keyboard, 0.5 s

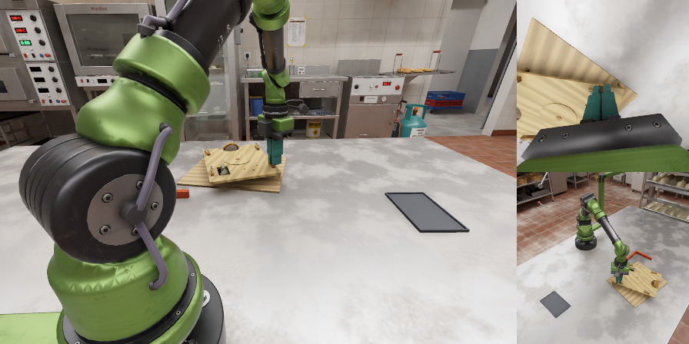R 43 256 625, 0 100 0, 60 0 -80, 6. Camera 314, -1 43 90, 100 1 0

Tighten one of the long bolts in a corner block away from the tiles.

> d1 s4 e39 x1
